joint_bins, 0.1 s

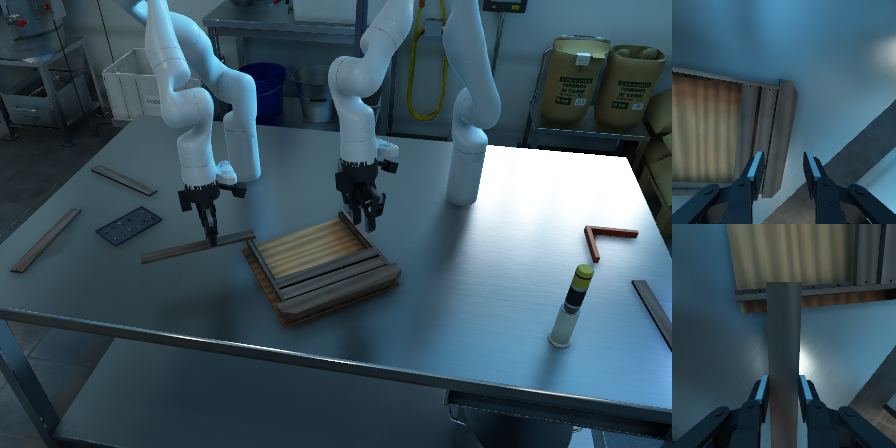R joints -25 38 -49 108 39 45 78, 497 -258 117, 10 5 -99, 84 53 11, 30. L joints 43 26 11 95 5 56 7, 474 96 197, 14 10 -99, 67 72 17, 42. Camera 1415 218 914, -78 -15 -61, -19 98 0

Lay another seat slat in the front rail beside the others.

138 126 128 131 131 124 116 1 121 123 130 134 127 126 132 133
